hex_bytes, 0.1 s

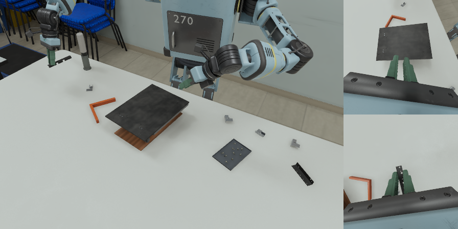R -572 645 1085, -11 96 -27, -72 11 69, 13. L 62 538 761, -61 72 33, 70 29 65, 14. Base. Camera 826, 2 67 74, 100 -3 0

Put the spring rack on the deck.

7B06FE8098AE75C901FFF80E7AB85882A8D5661E07800800800
